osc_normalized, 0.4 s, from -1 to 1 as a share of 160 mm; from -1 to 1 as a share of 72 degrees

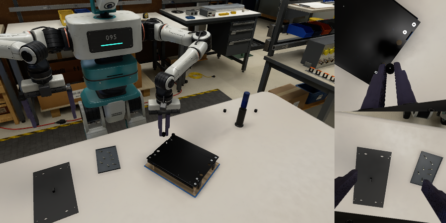R 379 -302 261, 0 -1 -100, 0 100 -1, 128. L 474 110 121, 0 0 -100, -34 -94 0, 16. Base. Camera 1187 -244 782, -73 38 -57, 45 89 2

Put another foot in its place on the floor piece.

[0.000, 0.000, 0.000, 0.000, 0.000, 0.000, -1.00, 0.265, -0.420, -0.120, 0.000, 0.000, 0.000, 1.00, 0.000, 0.000, 0.000]
